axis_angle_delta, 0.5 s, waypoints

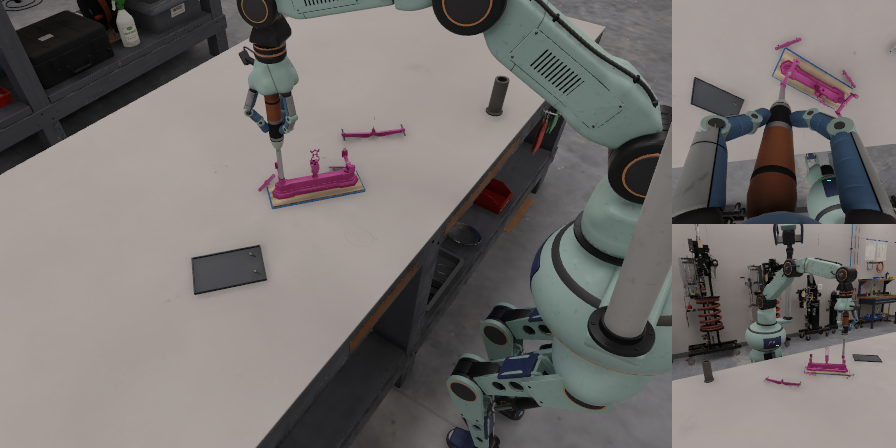R 602 173 225, -2 2 -100, -64 -76 0, 22, tips 0 -25 145, 15 7 144, -15 7 144. Base. Camera -13 787 836, 42 -55 -73, -80 -60 -1

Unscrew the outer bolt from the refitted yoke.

position: 0.4 -0.1 0.0; rotation: 0.00 0.00 1.00 52.2; gripper: 0.8; thumb: -0.2 3.0 -1.6; index: -1.7 -1.3 -1.2; middle: 2.6 -2.5 -2.6
